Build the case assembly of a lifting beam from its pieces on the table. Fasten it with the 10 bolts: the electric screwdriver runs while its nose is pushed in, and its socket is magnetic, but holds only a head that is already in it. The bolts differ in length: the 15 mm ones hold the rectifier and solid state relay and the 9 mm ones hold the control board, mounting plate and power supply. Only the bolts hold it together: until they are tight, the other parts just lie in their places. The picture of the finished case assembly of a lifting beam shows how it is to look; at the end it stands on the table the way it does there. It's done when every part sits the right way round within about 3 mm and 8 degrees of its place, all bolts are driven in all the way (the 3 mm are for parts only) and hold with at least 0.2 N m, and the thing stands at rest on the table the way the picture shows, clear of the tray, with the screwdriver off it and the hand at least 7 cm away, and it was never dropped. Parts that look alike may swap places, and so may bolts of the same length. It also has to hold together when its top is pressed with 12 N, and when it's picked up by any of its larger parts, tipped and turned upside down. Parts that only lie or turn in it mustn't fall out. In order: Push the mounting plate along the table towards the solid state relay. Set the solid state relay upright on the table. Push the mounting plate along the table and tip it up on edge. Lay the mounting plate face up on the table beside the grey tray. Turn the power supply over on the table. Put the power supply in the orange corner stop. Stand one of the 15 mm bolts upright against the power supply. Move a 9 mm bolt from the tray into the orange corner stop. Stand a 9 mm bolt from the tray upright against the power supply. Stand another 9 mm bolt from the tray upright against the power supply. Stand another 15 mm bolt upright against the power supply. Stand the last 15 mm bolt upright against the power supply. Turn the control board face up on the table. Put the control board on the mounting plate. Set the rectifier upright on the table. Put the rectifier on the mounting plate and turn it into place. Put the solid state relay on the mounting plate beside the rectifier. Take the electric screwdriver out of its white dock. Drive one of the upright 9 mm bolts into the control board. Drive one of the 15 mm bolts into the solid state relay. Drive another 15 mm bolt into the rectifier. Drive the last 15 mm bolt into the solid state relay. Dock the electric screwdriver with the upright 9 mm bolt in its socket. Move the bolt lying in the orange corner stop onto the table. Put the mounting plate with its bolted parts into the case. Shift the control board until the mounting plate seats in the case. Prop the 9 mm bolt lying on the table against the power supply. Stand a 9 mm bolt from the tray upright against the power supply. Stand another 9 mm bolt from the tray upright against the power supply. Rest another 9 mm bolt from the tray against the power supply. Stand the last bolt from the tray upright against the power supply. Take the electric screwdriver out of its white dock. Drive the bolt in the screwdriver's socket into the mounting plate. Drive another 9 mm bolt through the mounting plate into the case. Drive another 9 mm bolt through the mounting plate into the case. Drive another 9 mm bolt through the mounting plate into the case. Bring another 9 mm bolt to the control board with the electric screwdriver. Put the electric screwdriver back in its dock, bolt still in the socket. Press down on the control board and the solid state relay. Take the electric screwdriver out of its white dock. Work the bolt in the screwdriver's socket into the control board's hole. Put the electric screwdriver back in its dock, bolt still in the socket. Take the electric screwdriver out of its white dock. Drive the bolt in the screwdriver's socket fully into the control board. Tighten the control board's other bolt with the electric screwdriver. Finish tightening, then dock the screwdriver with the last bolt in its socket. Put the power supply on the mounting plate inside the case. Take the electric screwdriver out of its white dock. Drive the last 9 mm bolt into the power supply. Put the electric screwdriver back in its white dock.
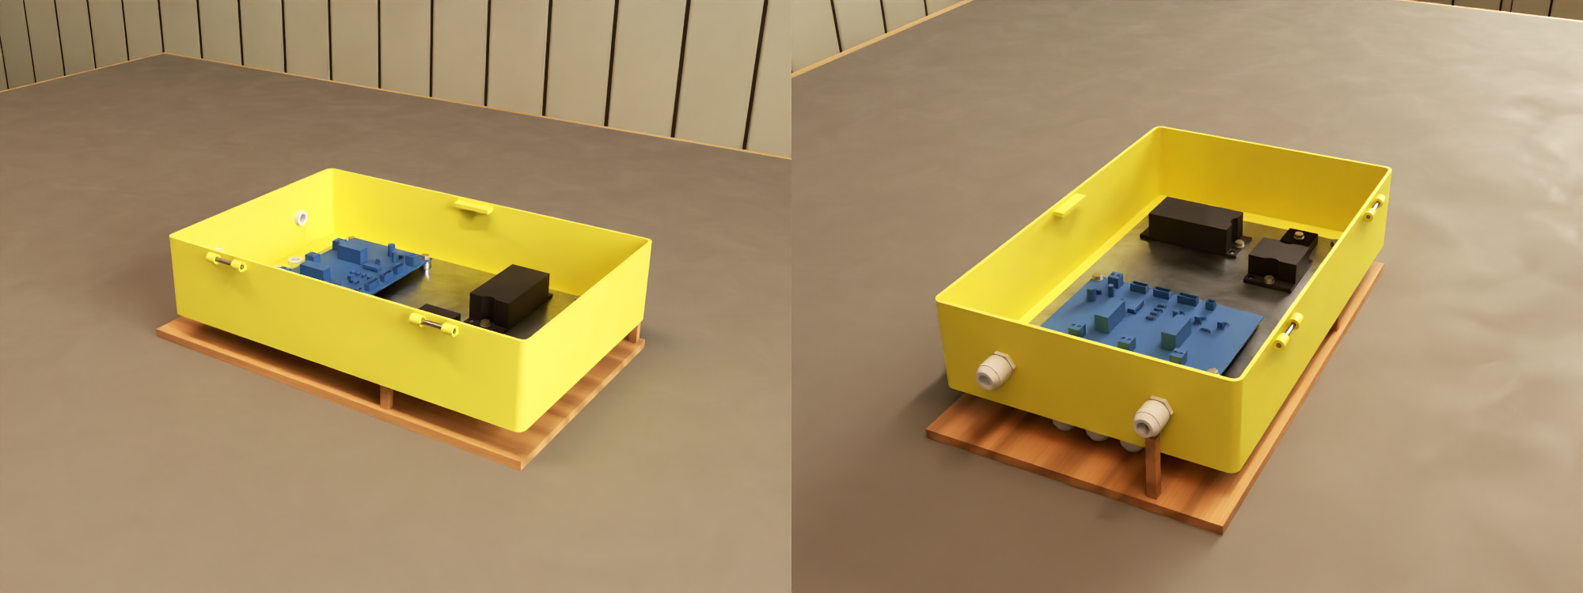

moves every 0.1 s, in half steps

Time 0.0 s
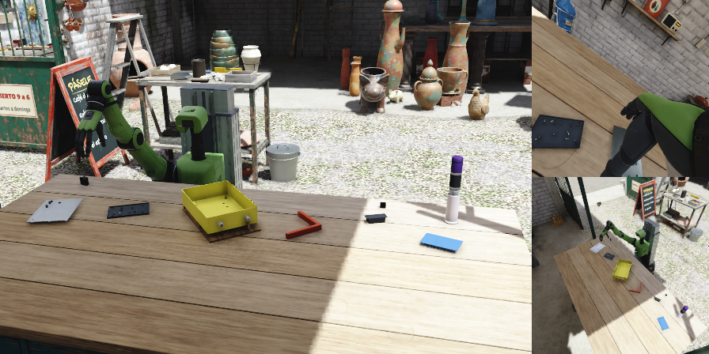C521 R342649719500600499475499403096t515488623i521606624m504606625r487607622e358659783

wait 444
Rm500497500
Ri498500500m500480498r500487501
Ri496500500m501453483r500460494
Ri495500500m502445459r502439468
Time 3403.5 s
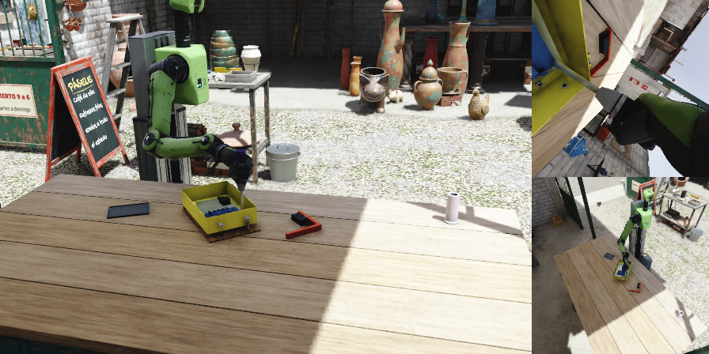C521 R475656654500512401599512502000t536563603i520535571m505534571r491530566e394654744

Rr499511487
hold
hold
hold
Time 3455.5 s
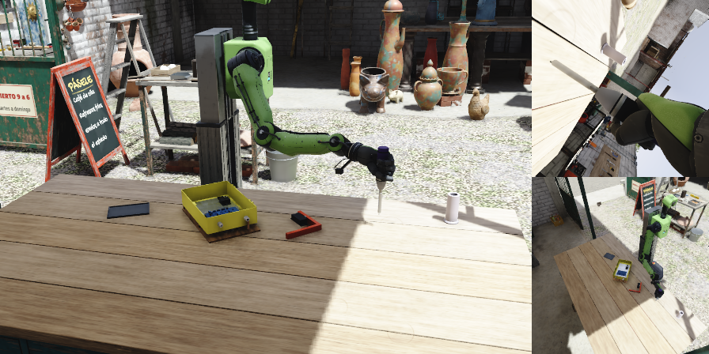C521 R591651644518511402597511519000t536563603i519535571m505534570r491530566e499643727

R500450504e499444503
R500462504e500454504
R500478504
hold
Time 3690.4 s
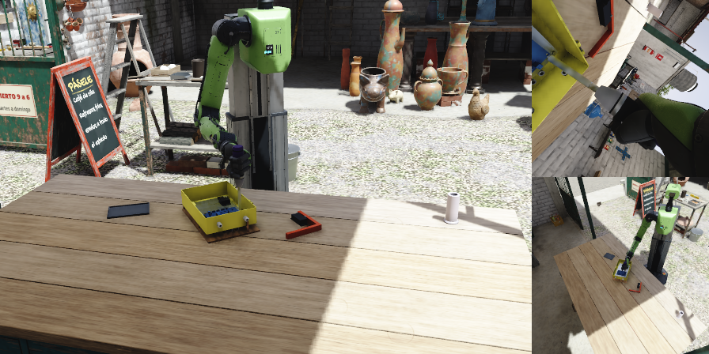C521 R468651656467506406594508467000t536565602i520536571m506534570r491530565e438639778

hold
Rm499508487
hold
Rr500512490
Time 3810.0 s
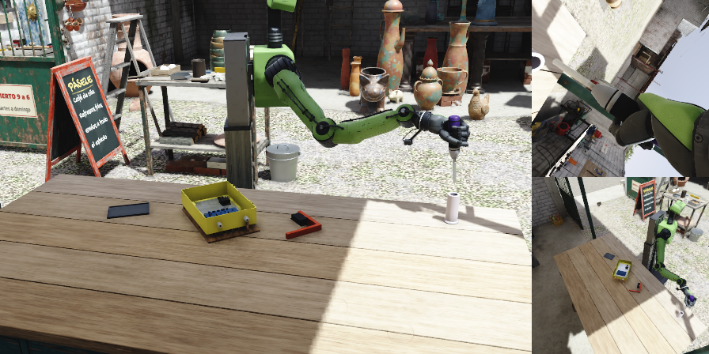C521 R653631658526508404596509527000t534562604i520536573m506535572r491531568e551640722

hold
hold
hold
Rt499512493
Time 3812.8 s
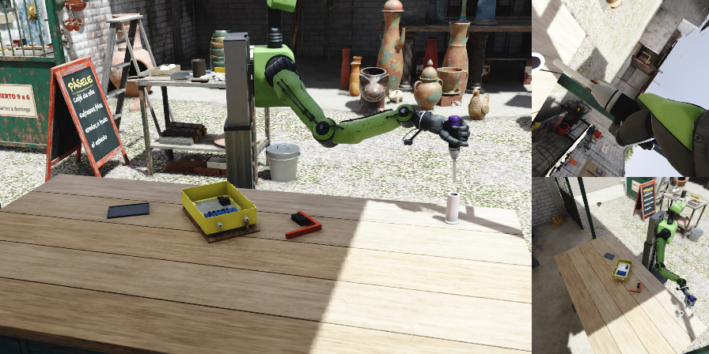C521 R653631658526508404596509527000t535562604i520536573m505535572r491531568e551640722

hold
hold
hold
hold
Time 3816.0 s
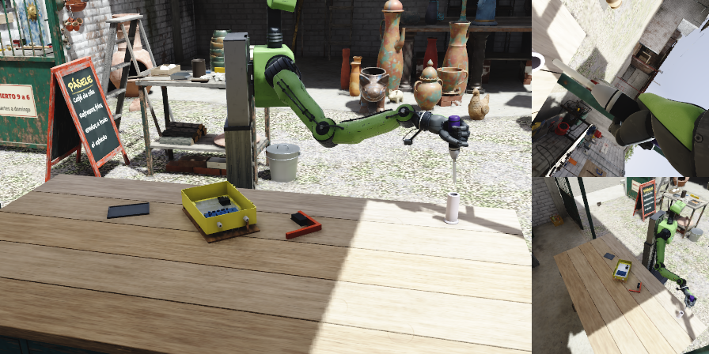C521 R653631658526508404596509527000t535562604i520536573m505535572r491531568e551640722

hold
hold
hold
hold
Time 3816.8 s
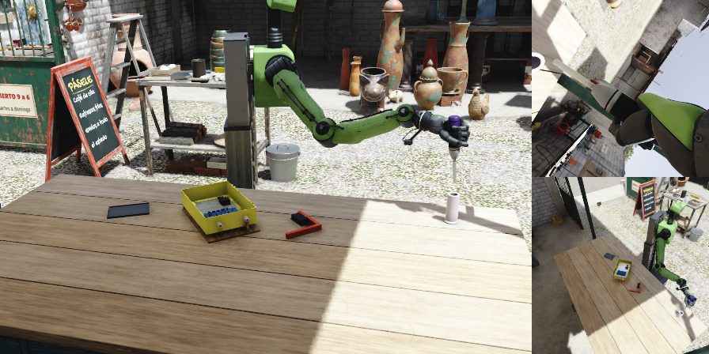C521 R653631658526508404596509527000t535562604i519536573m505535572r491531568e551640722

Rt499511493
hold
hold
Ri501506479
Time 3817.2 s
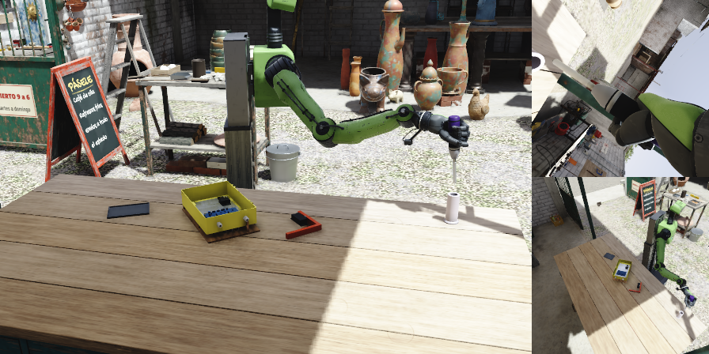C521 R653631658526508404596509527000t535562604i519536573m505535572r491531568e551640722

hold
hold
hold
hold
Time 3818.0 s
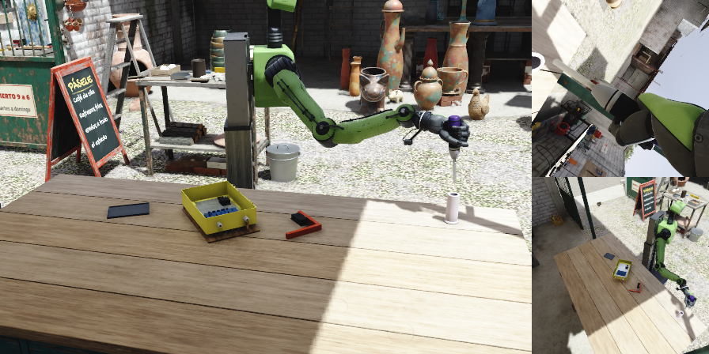C521 R653631658526508404596509527000t535562604i520536573m505535572r491531568e551640722

hold
hold
hold
hold
hold
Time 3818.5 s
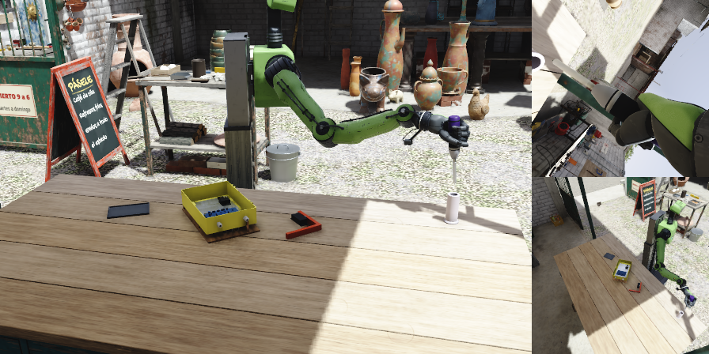C521 R653631658526508404596509527000t535562604i520536573m505535572r491531568e551640722

hold
hold
hold
hold
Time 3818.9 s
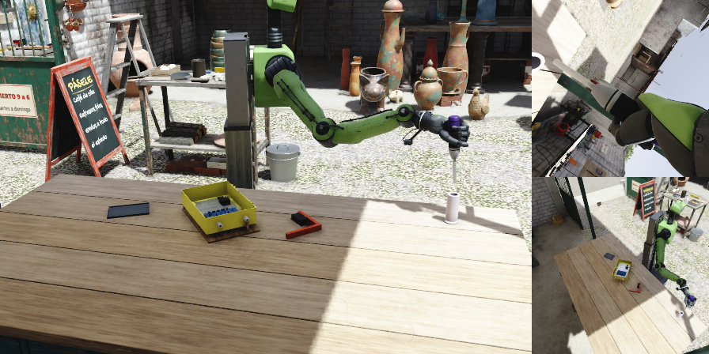C521 R653631658526508404596509527000t535562604i520536573m505535572r491531568e551640722

hold
hold
hold
hold
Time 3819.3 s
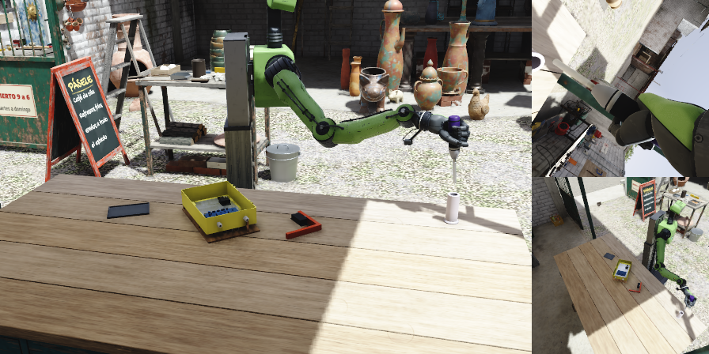C521 R653631658526508404596509527000t535562604i520536573m505535572r491531568e551640722

hold
hold
hold
hold
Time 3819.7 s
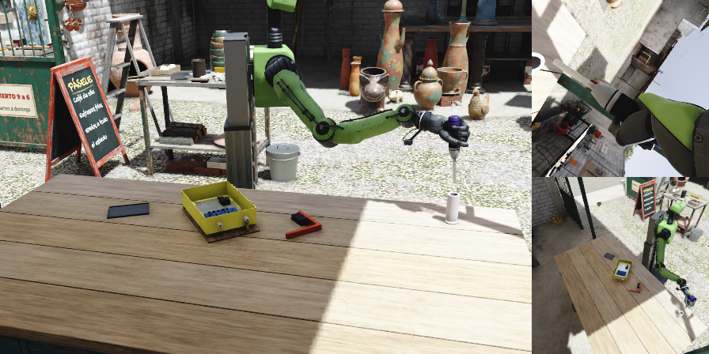C521 R653631658526508404596509527000t535562604i520536573m505535572r491531568e551640722

hold
hold
hold
hold
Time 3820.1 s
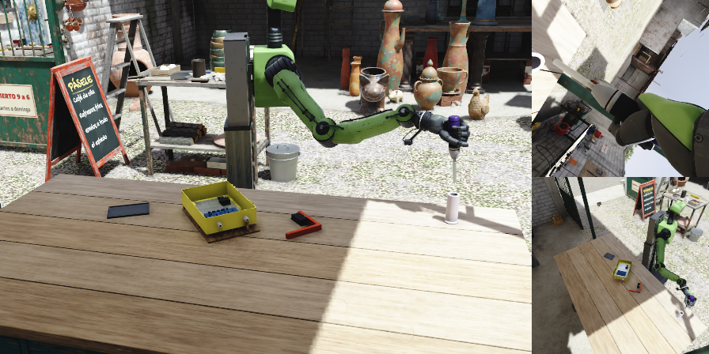C521 R653631658526508404596509527000t535562604i520536573m505535572r491531568e551640722

hold
hold
hold
hold
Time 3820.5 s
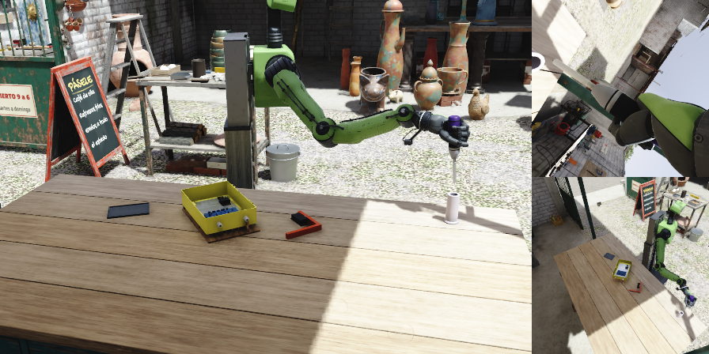C521 R653631658526508404596509527000t535562604i520536573m505535572r491531568e551640722

hold
hold
hold
hold
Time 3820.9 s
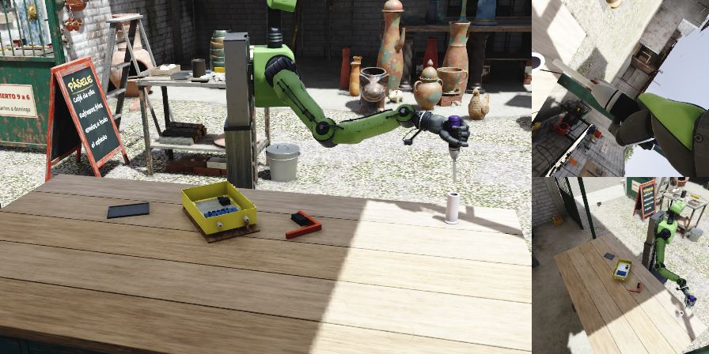C521 R653631658526508404596509527000t535562604i520536573m505535572r491531568e551640722

hold
hold
hold
hold
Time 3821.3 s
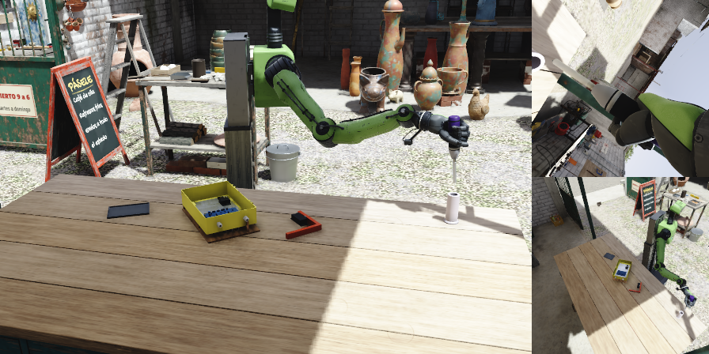C521 R653631658526508404596509527000t535562604i520536573m505535572r491531568e551640722

hold
hold
hold
hold
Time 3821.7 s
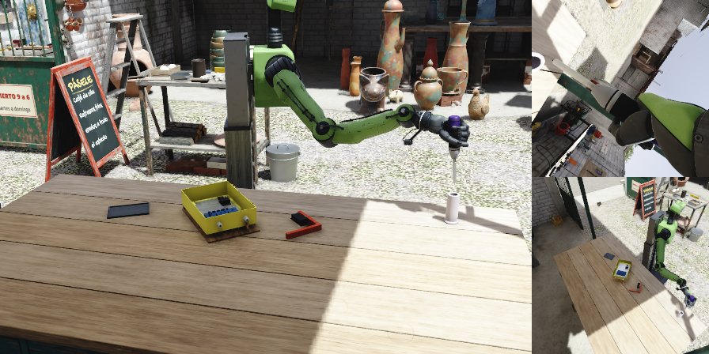C521 R653631658526508404596509527000t535562604i520536573m505535572r491531568e551640722

hold
hold
hold
hold
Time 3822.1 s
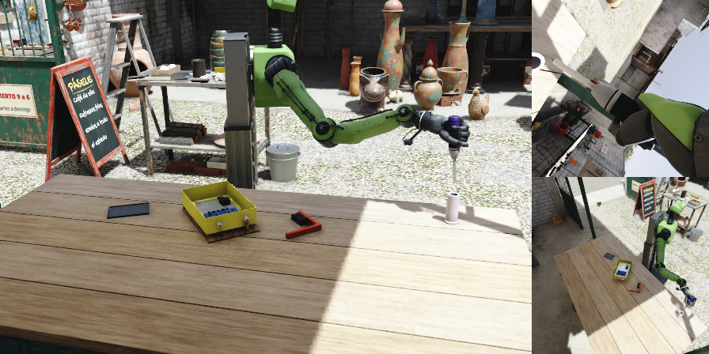C521 R653631658526508404596509527000t535562604i520536573m505535572r491531568e551640722

hold
hold
hold
hold
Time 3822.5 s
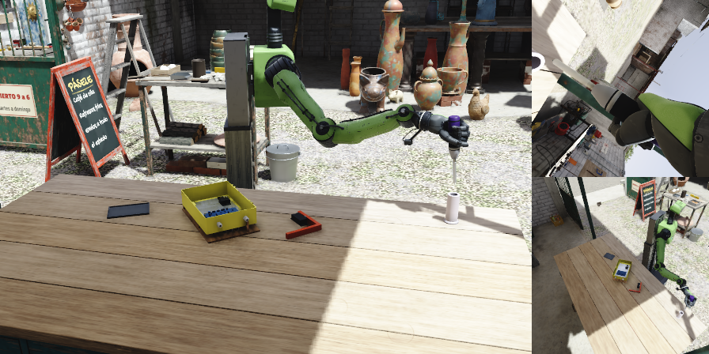C521 R653631658526508404596509527000t535562604i520536573m505535572r491531568e551640722

hold
hold
hold
hold
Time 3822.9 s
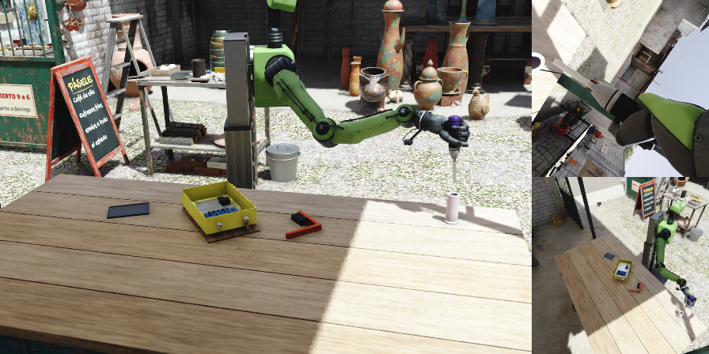C521 R653631658526508404596509527000t535562604i520536573m505535572r491531568e551640722

hold
hold
hold
hold
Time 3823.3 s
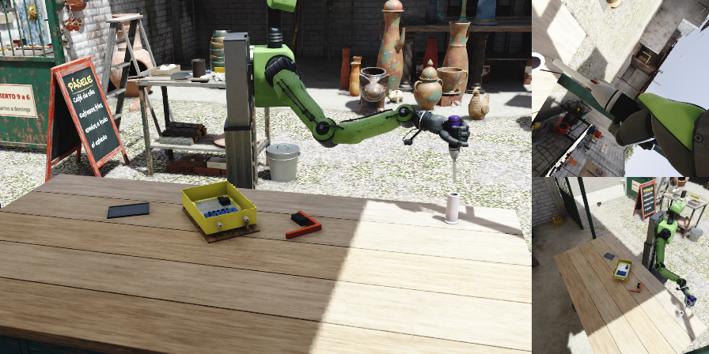C521 R653631658526508404596509527000t535562604i520536573m505535572r491531568e551640722

hold
hold
hold
hold
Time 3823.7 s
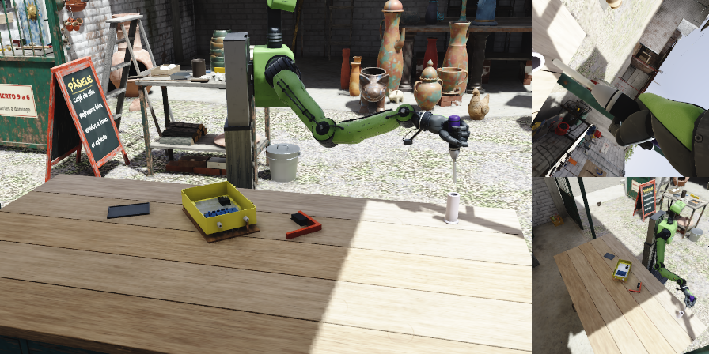C521 R653631658526508404596509527000t535562604i520536573m505535572r491531568e551640722

hold
hold
hold
hold
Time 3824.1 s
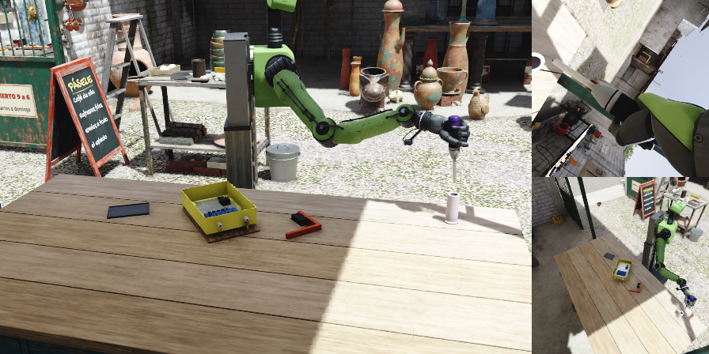C521 R653631658526508404596509527000t535562604i520536573m505535572r491531568e551640722

hold
hold
hold
hold
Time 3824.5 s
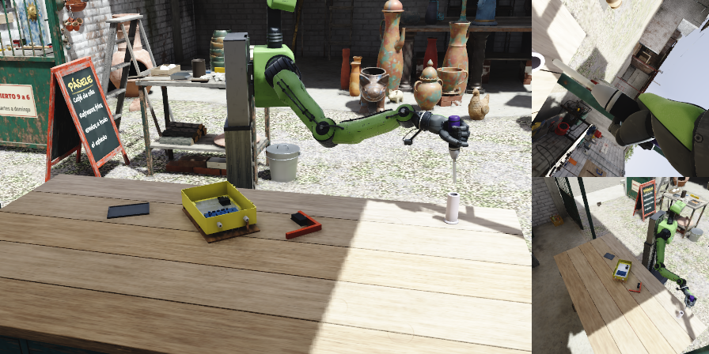C521 R653631658526508404596509527000t535562604i520536573m505535572r491531568e551640722

hold
hold
hold
hold
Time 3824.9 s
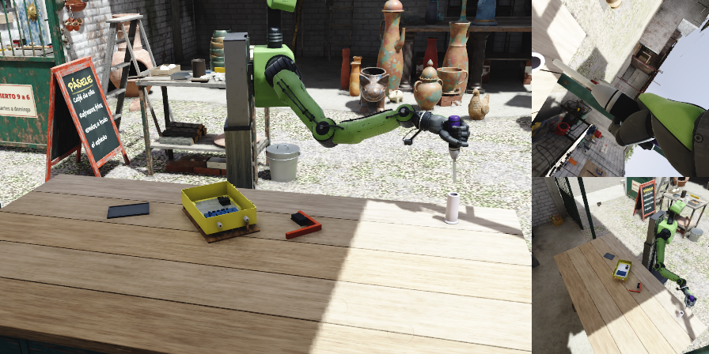C521 R653631658526508404596509527000t535562604i520536573m505535572r491531568e551640722

hold
hold
hold
Rr499508478
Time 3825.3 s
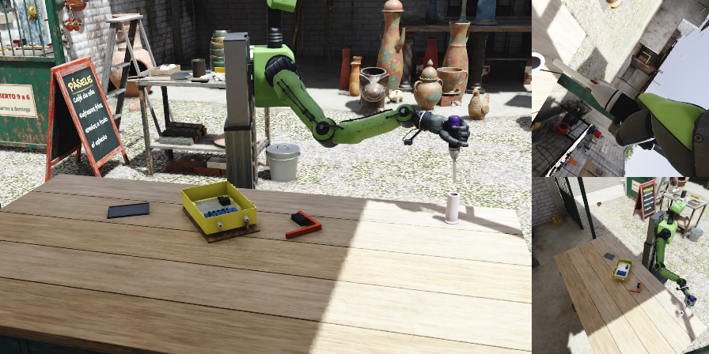C521 R653631658526508404596509527000t535562604i520536573m505535572r491531568e551640722

hold
hold
hold
hold
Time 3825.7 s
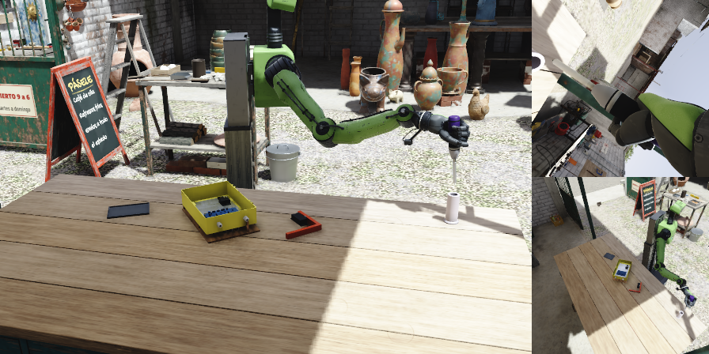C521 R653631658526508404596509527000t535562604i520536573m505535572r491531568e551640722

hold
hold
hold
hold
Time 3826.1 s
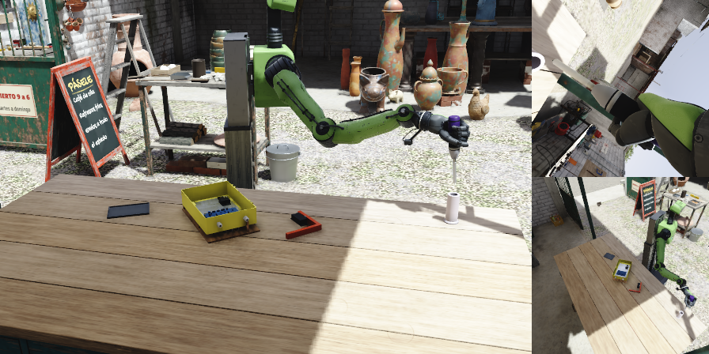C521 R653631658526508404596509527000t535562604i520536573m505535572r491531568e551640722

hold
hold
Rr500508478
hold
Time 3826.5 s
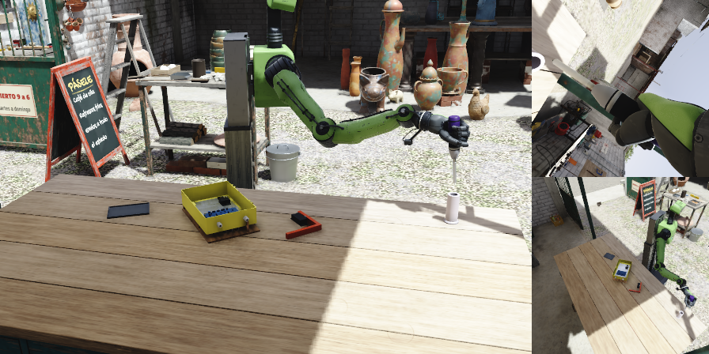C521 R653631658526508404596509527000t535562604i520536573m505535572r491531568e551640722

hold
hold
hold
hold
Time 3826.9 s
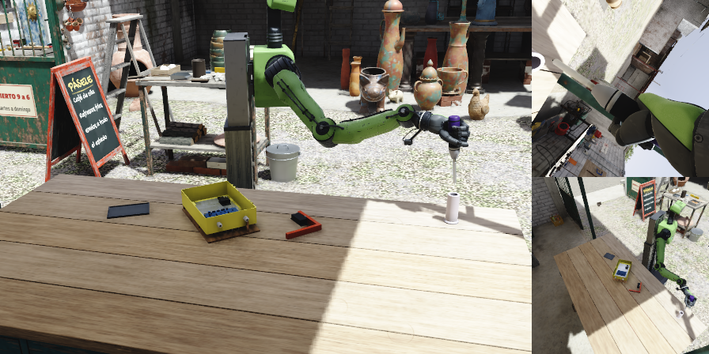C521 R653631658526508404596509527000t535562604i520536573m505535572r491531568e551640722

hold
hold
hold
hold
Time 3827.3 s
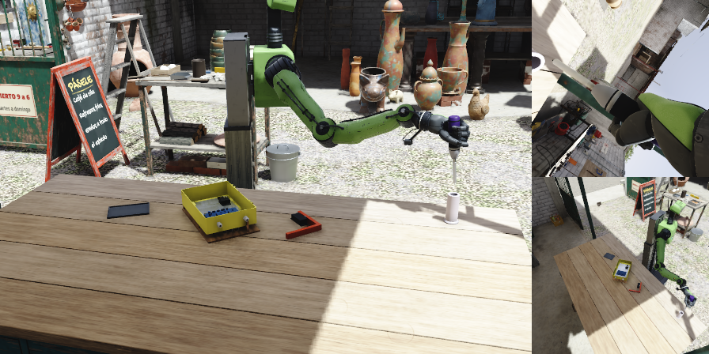C521 R653631658526508404596509527000t535562604i520536573m505535572r491531568e551640722

hold
hold
hold
hold
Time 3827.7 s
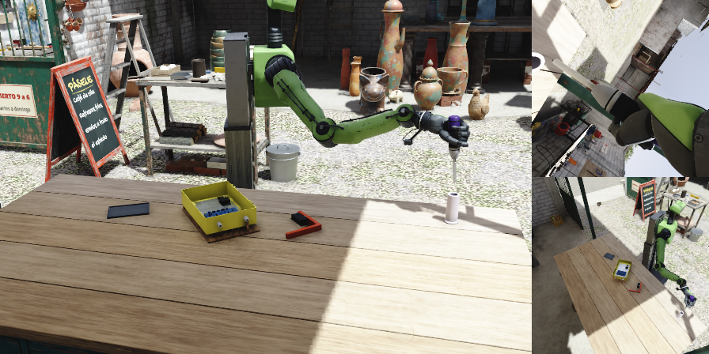C521 R653631658526508404596509527000t535562604i520536573m505535572r491531568e551640722

hold
hold
hold
hold
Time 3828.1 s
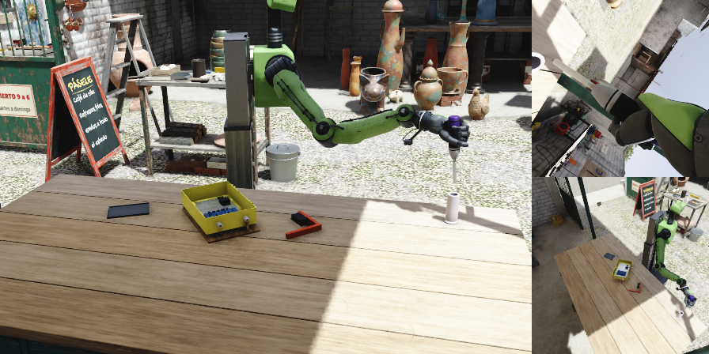C521 R653631658526508404596509527000t535562604i520536573m505535572r491531568e551640722

hold
hold
hold
hold
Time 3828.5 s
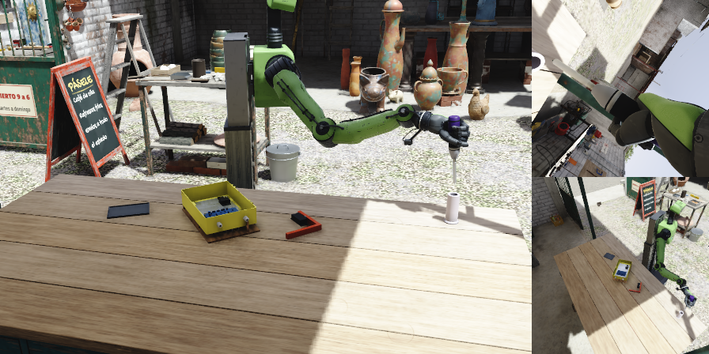C521 R653631658526508404596509527000t535562604i520536573m505535572r491531568e551640722

Rm501506479
hold
hold
hold
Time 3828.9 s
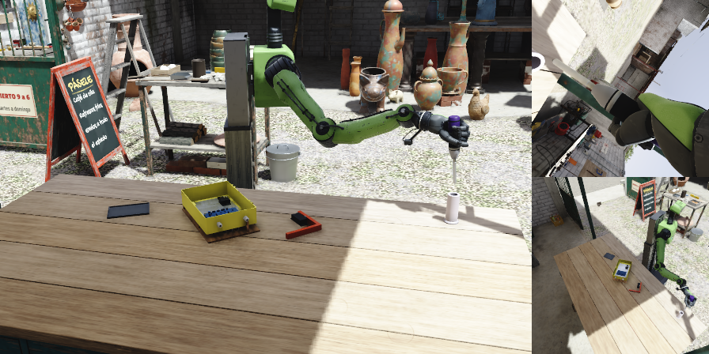C521 R653631658526508404596509527000t535562604i520536573m506535572r491531568e551640722

hold
hold
hold
hold
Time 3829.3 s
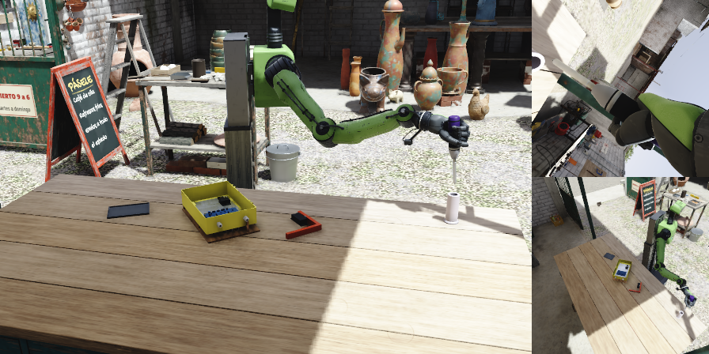C521 R653631658526508404596509527000t535562604i520536573m506535572r491531568e551640722

hold
hold
hold
hold
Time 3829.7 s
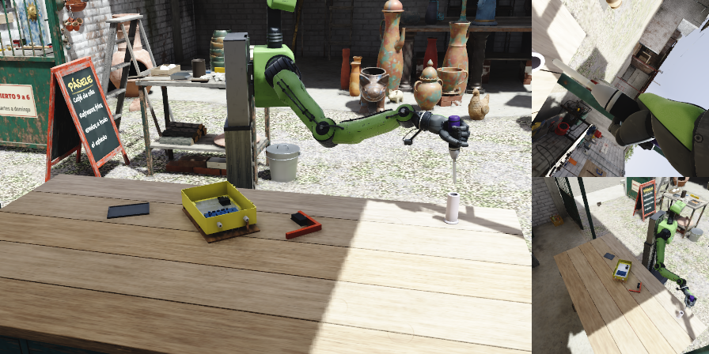C521 R653631658526508404596509527000t535562604i520536573m506535572r491531568e551640722

hold
Rm500505479
hold
hold
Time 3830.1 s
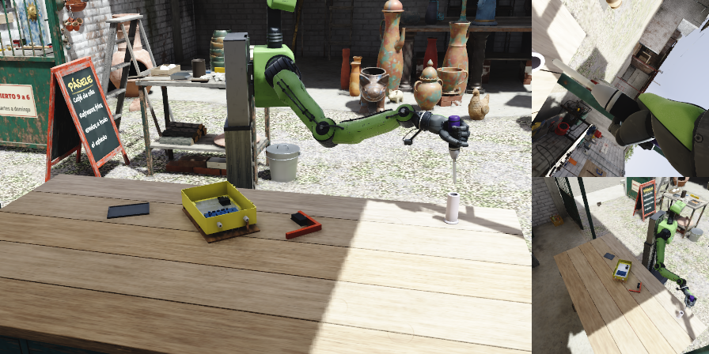C521 R653631658526508404596509527000t535562604i520536573m505535572r491531568e551640722

hold
hold
hold
hold
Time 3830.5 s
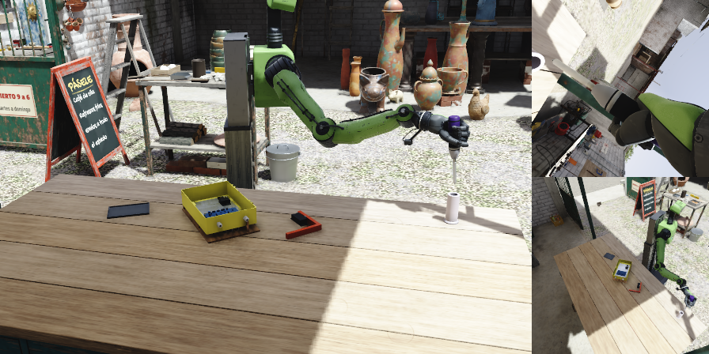C521 R653631658526508404596509527000t535562604i520536573m505535572r491531568e551640722

Ri500507479
hold
hold
hold
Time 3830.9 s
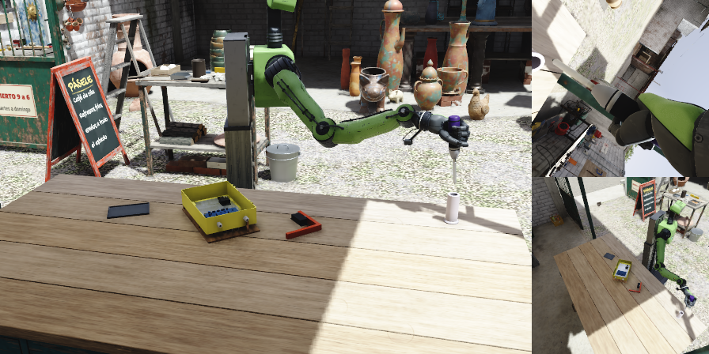C521 R653631658526508404596509527000t535562604i519536573m505535572r491531568e551640722

hold
hold
hold
hold
